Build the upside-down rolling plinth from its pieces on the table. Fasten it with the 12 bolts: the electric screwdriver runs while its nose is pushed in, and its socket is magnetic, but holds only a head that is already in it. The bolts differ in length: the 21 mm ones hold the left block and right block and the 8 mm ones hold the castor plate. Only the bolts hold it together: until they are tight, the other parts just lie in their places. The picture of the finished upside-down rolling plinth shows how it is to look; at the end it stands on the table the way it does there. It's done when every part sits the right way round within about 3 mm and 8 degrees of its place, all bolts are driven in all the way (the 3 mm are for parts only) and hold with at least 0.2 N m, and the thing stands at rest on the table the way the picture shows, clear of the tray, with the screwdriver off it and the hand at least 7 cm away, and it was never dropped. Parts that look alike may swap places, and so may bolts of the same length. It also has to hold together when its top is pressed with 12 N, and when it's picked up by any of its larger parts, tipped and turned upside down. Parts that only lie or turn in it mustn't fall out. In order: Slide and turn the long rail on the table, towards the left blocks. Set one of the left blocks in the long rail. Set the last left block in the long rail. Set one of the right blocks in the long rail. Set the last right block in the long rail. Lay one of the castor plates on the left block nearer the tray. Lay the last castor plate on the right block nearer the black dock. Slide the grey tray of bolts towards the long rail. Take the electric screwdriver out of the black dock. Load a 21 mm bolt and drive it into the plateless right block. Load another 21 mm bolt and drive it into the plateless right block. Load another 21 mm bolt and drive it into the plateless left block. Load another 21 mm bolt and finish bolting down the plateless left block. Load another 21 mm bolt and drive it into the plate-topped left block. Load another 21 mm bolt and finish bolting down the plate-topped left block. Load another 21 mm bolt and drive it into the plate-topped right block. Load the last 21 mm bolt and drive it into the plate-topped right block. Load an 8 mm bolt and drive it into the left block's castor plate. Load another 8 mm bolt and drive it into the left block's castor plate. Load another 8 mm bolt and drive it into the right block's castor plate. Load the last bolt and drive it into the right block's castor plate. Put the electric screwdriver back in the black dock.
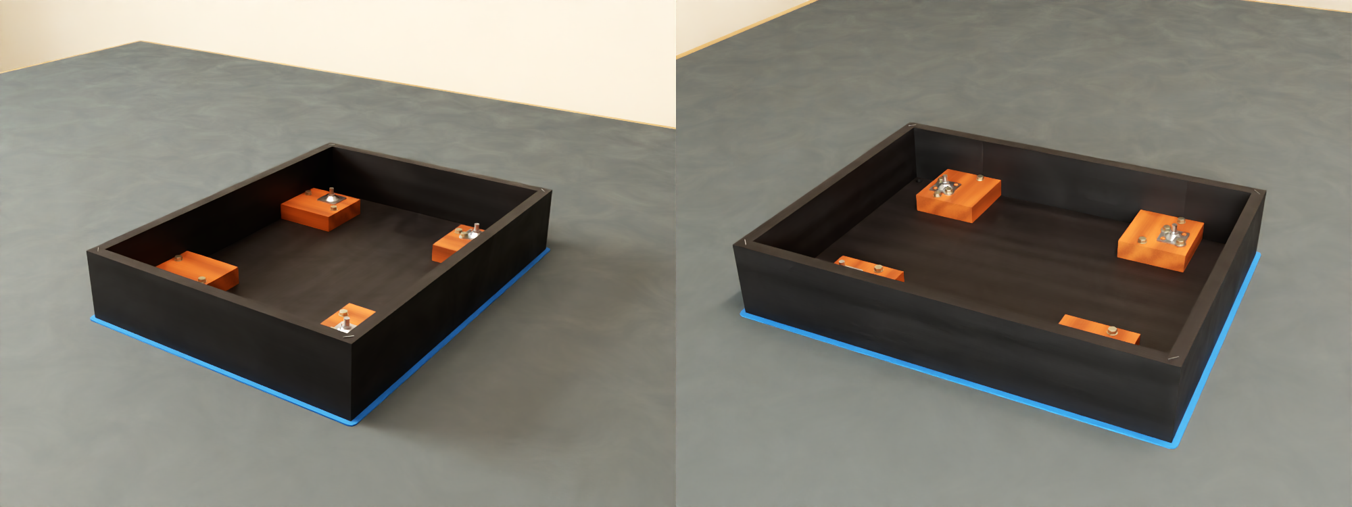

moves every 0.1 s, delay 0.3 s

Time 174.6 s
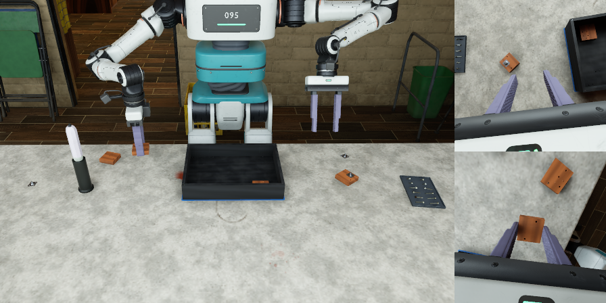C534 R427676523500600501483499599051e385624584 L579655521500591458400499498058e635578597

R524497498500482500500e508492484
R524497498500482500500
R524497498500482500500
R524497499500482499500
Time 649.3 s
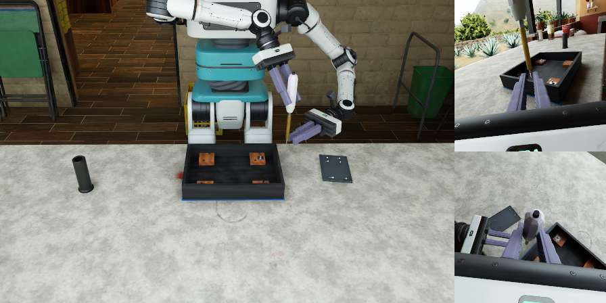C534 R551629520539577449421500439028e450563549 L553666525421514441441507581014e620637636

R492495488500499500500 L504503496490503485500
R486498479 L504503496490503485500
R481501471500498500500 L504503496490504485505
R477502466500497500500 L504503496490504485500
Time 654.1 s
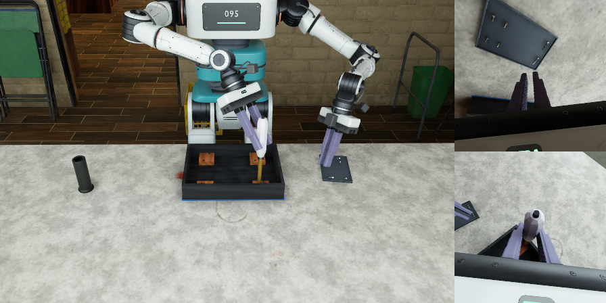C534 R526644480543577453426500433028e430579547 L579679508478594474550487414012e624621592

L505501498501516491500
L505501498501516492500
L505501497502516492500
L505501497502516492500
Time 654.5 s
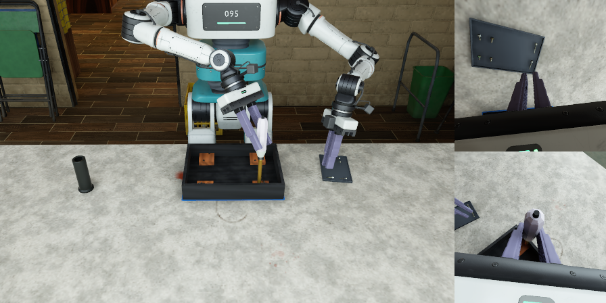C534 R526644480543577453426500433028e430579547 L581680506485597479524483404012e622620587

L505502497502515493500
L504506498502511495500
L502509498501507497500
L501510500500503498500
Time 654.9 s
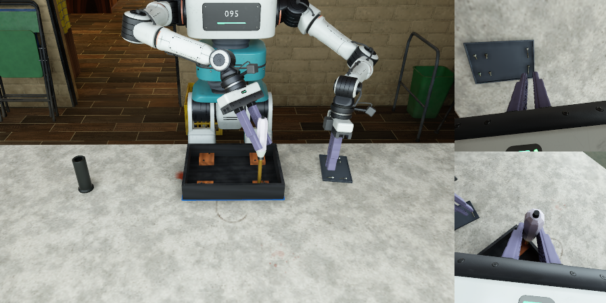C534 R526644480543577453426500433028e430579547 L584680505494599485494485401012e619618582

L501509500
L500508500
L500505501
L499502501
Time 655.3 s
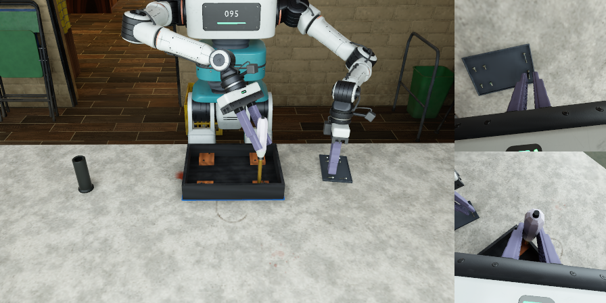C534 R526644480543577453426500433028e430579547 L585683504497599487484487402012e618619581

hold
L500500500
hold
hold
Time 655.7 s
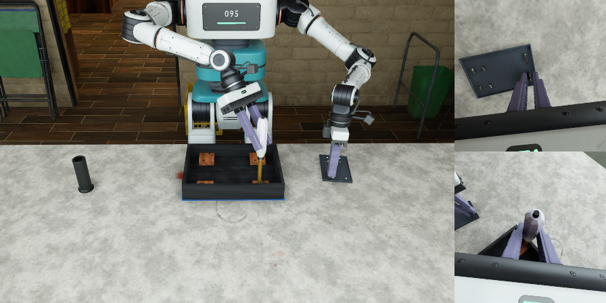C534 R526644480543577453426500433028e430579547 L585686504497599487485486402012e617620581

hold
hold
hold
hold
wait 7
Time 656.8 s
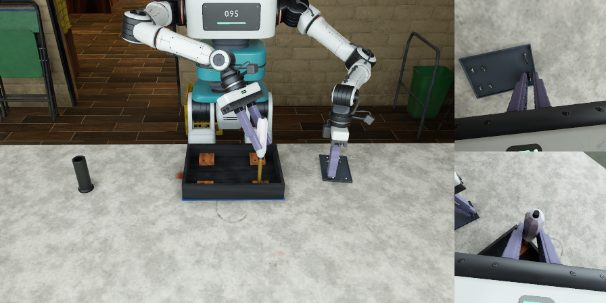C534 R526644480543577453426500433028e430579547 L585686504497599487485486402012e617620581

hold
hold
hold
hold
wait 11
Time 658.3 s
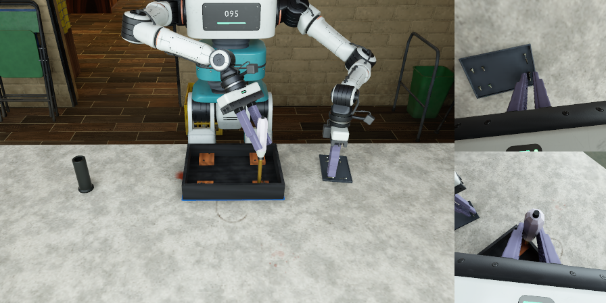C534 R526644480543577453426500433028e430579547 L585686504497599487485486402012e617620581

hold
hold
hold
hold
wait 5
